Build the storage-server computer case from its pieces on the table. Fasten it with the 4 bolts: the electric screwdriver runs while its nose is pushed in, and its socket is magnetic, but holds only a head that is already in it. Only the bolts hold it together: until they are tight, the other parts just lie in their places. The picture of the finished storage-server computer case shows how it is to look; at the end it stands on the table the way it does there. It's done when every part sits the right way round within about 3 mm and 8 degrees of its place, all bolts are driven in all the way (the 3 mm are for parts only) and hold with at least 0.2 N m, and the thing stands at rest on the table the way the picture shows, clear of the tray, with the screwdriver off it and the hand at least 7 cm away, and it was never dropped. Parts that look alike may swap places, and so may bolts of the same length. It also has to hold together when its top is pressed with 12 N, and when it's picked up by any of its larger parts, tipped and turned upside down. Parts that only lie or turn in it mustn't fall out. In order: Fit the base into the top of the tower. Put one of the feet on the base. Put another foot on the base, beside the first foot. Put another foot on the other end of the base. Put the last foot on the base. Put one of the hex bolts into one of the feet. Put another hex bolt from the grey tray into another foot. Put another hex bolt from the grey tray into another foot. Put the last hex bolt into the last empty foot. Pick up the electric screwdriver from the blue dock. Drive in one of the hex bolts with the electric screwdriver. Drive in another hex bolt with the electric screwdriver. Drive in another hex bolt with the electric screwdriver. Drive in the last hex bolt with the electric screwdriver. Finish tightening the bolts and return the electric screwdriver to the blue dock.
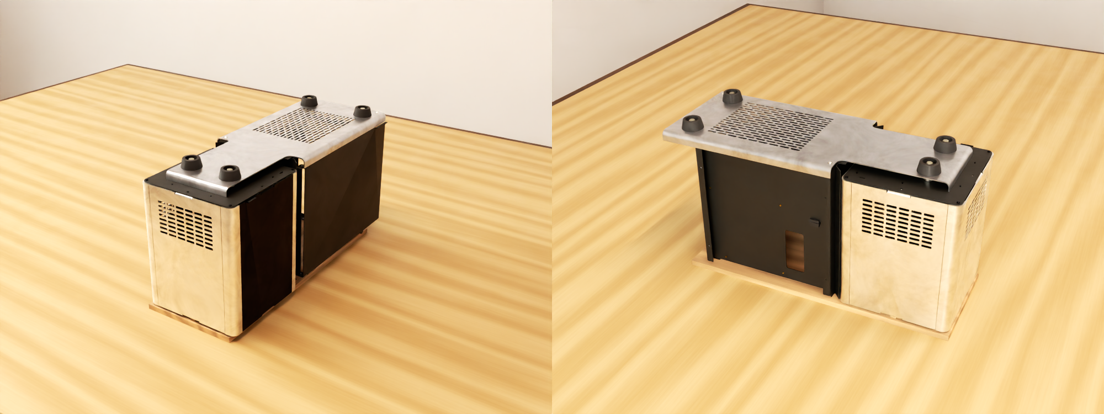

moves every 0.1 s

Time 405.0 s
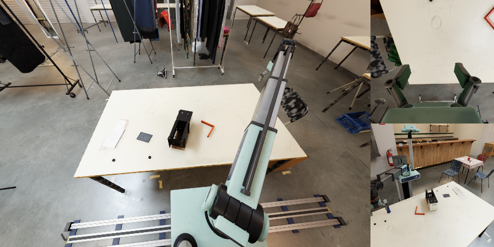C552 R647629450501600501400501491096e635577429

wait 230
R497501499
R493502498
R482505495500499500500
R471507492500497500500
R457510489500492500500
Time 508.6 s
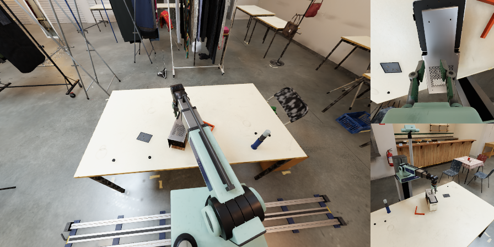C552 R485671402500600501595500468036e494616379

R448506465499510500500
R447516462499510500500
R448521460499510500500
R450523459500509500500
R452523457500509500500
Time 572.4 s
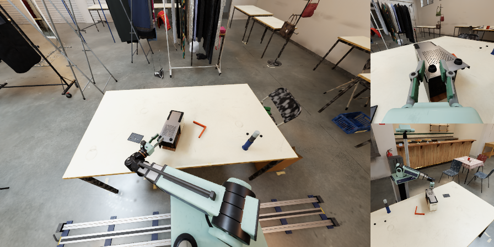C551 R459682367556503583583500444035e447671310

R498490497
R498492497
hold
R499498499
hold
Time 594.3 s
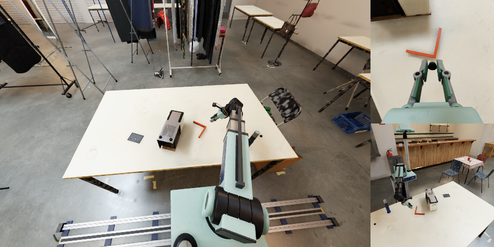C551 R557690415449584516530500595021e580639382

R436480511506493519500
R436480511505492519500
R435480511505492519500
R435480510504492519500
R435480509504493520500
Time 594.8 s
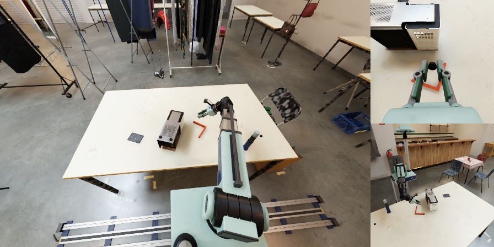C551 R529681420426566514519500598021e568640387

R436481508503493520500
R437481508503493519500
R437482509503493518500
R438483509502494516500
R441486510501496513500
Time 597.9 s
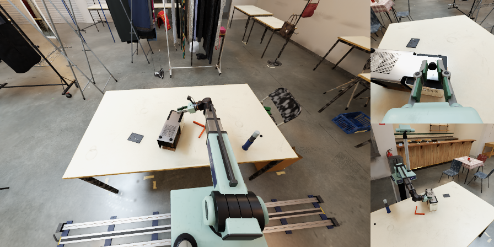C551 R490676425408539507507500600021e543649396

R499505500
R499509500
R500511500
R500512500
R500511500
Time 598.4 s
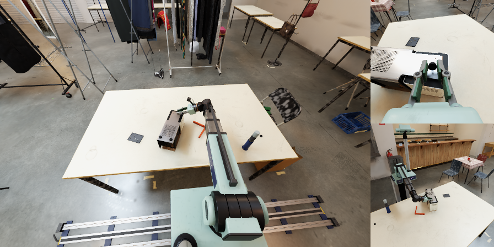C551 R490680425408539507507500600021e543652396

R500508500
hold
R500502500500500500515
R500501500500500500505
hold
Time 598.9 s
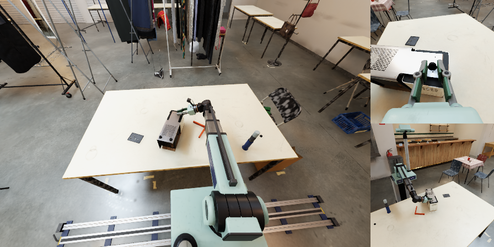C551 R490681425408539507507500600022e543654396

hold
hold
R500500500500500499500
R500499501500500497500
R499499501499500491500
R498498500498499485500
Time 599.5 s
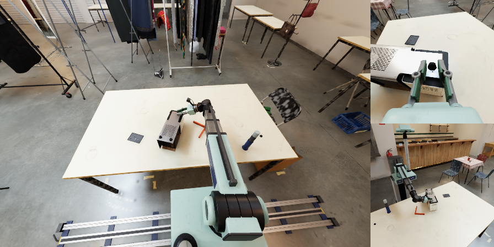C551 R490681425410542507507500600026e542652397

R498498500498499480500
R498498500498500477500
R497498501498500475500
R497498501498500474500
R497498500498500474500
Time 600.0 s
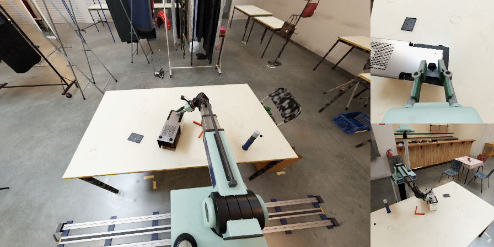C551 R489681425426567505507501600026e533639398

R497498500498500474500
R496498500498500475500
R496499501498500475500
R497499501498500474500
R497500500498500474500
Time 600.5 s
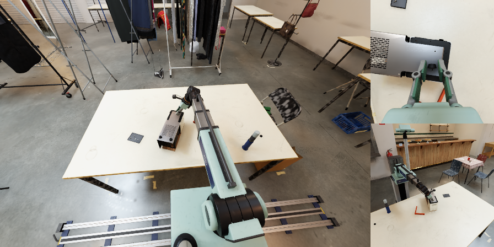C551 R488680425454589503507501600026e519629399

R496500500498500474500
R495500500499500475500
R495501500498500475500
R496502500498500474500
R497503501498500474500
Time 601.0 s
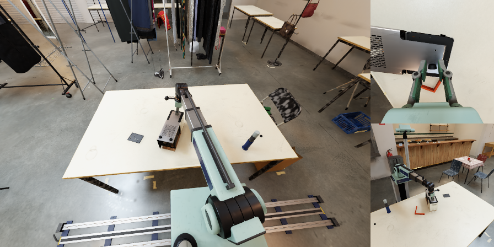C551 R487680425483599501507500600026e501624401

R497503501498500474500
R497502501498500476500
R497502501499500479500
R497501500499500484500
R498501500499500489500
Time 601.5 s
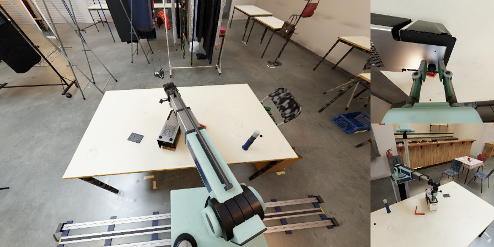C551 R485681425518598499507500600026e485625403

R499501500
hold
hold
hold
hold
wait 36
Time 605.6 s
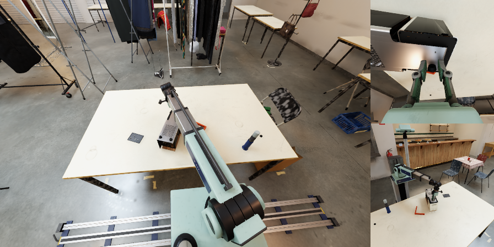C551 R485681425523597498507500600026e482626404

R500500500500500500488
hold
hold
hold
hold
hold
R500500500500500500504
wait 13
R500500500500500501500
R501499499501500504500
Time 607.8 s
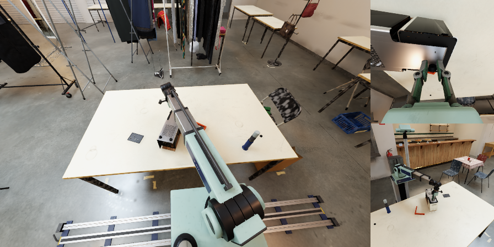C551 R485681425522597498507500600021e482626404

R501498499501500510500
R502496499502500517500
R503494500502500524500
R504493500502500529500
R505492500502500532500
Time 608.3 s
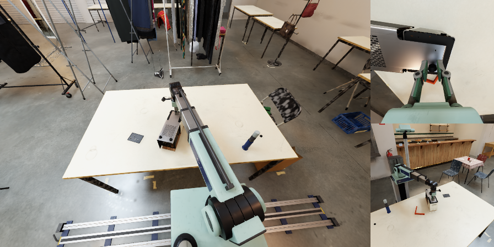C551 R486680425500600500507500600021e494623402

R505492500503500534500
R506493500503500535500
R506494500503500535500
R506495500503501535500
R506496499503501535500
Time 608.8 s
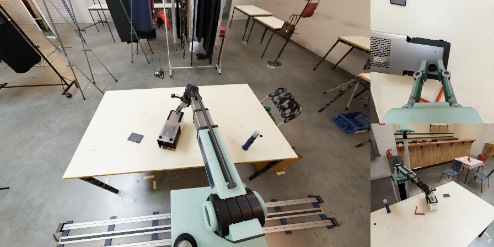C551 R488678425451587503507501600021e518626399

R506497499503501535500
R507497499504500535500
R507498500503500535500
R507499500503500535500
R507500500503501535500
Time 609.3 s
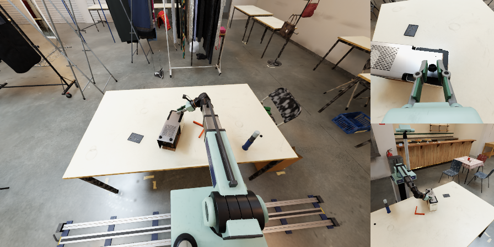C551 R490677424419559505506500600021e538641397

R506501500503501535500
R506502500503501534500
R506502501503500533500
R505502501503500528500
R505502501502500522500
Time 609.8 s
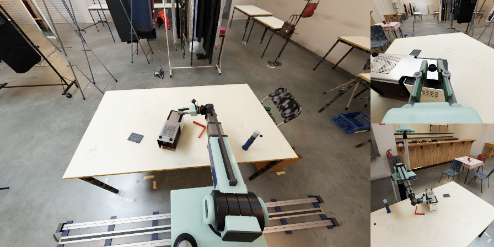C551 R492678425401514507507500600021e548662397

R503502500501500515500
hold
R500500500500500504500
hold
R500500500
hold
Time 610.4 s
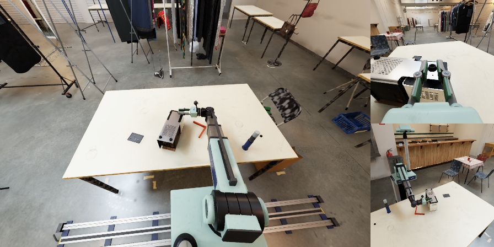C551 R492678425400504507507500600021e549668397

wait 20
R500501500
R501502500
R501506499
R500509499
R500511499
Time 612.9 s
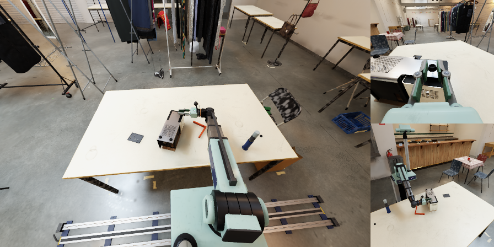C551 R493680424400503507507500600021e549670397

R499511500
R500509501
R500506501
hold
R500502500500500500514
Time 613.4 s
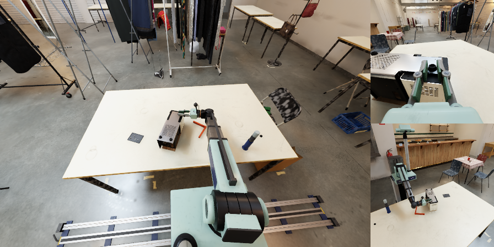C551 R493683425400504507507500600021e549673397

R500501500500500500513
hold
hold
hold
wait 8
R501498500
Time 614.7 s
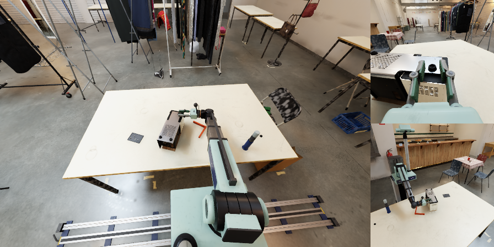C551 R493683425400504507507500600034e549673397

R501496499
R503493499
R504491499
R504491500
R503493500
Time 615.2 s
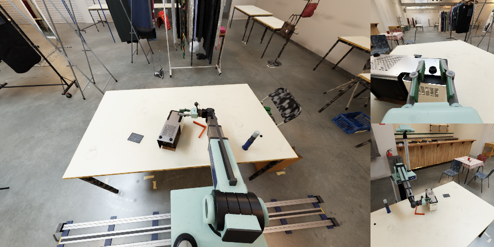C551 R494680424400504507507500600034e550671397

hold
hold
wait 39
R500499500
R501498500
R502495500
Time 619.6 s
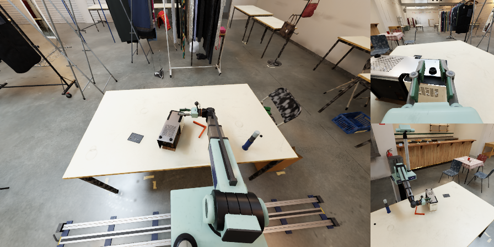C551 R494679424400504507507500600034e550670397

R509491499
R519486497500499499505
R534490495500498496500
R547497492500496493500
R557505491500494489496
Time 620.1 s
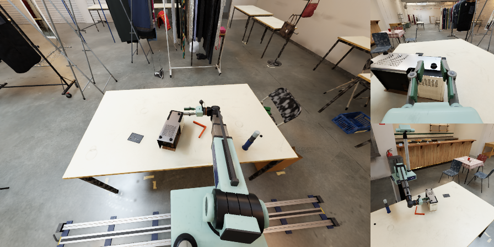C551 R505676423400508504504500600039e558665396

R562510490500492486500
R565512490500491483500
R565511490500491482500
R565511489500490481500
R565511489501490481500
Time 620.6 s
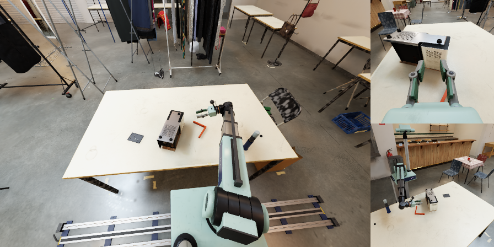C551 R528680419404528495494500600036e577658399

R566511489502489481500
R566512490502489481500
R567512490502489481500
R567512491503490480500
R566513491504490480500
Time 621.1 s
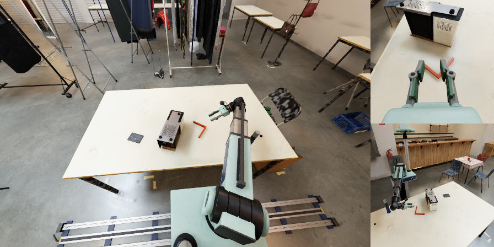C551 R557685415418554483479500598036e594651402

R565513491505489480500
R565514490505489481500
R566514489505489481500
R567514489506489481500
R567514489506489481500
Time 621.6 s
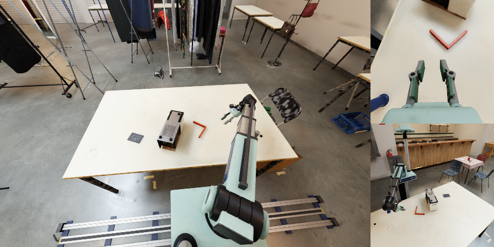C551 R583691411437574477466499594036e608645402

R566515490507489481500
R565515490508489481500
R565514489508489481500
R565513489509489482500
R565513489509489482500
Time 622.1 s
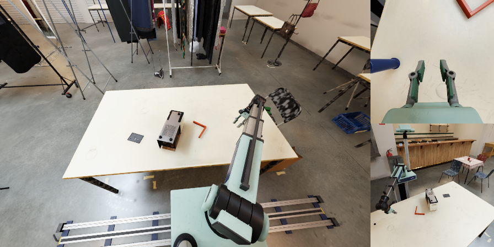C551 R609696407460589479453500588036e619642399

R565514490510489482500
R565514490510490482500
R565514489511490483500
R565514488511489483500
R565515487511489484500
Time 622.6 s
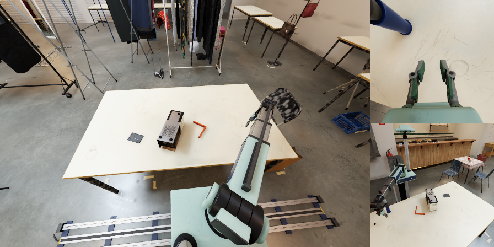C551 R635702403483598489441499581036e630642390

R565515488511490485500
R565514489510492487500
R562516490508494490500
R555518491506495492500
R542521493
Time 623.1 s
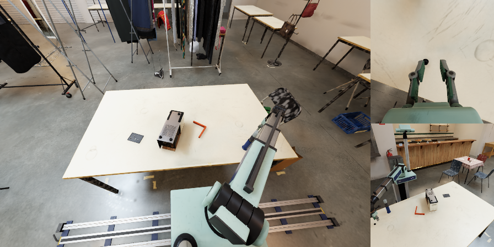C551 R659708399498600499433500575036e643646382

R528522495
R516519497
R508514498
hold
R501503500
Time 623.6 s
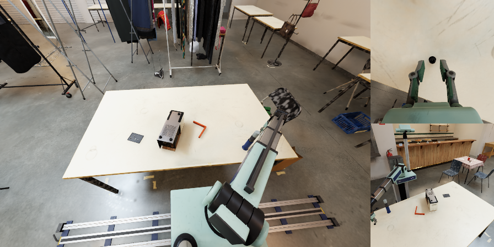C551 R664714398500600500433500574036e648652380

hold
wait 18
R500501500
R500503500
R500507501
R501512501
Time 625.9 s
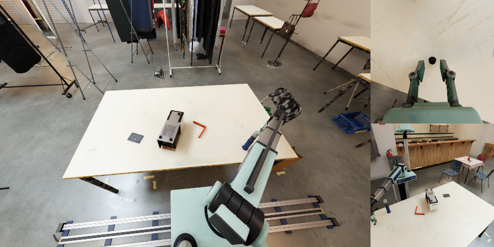C551 R664715399500600500433500574036e648653380

R501516501
R501518501
R501517501
R501513501
R500508500
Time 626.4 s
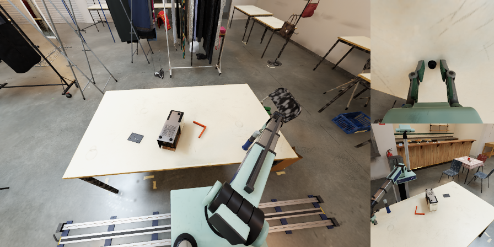C551 R665721399500600500433500574036e649658381

R500504500
hold
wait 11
R500500500500500500478
hold
hold
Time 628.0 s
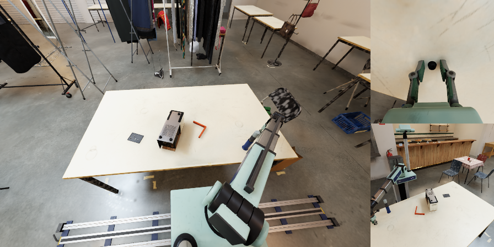C551 R665722399500600500433500574031e649659381

hold
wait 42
R500500500
R500498500
R498494502
R493485506500498500500
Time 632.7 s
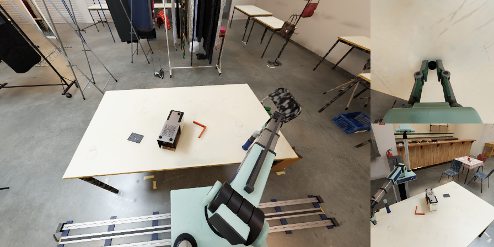C551 R665721399500600500433500574019e649659381

R485476513500496500500
R474474522500491500500
R463476530500485500500
R455482533500479500500
R453485533501474500500
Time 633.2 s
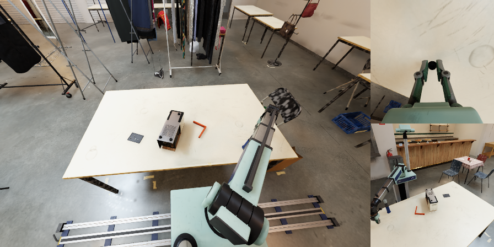C551 R652712409501600500421501561019e639651388

R453488531501470500500
R454489529501467501500
R454489528500466501500
R453488528500466501500
R452487527500466500500
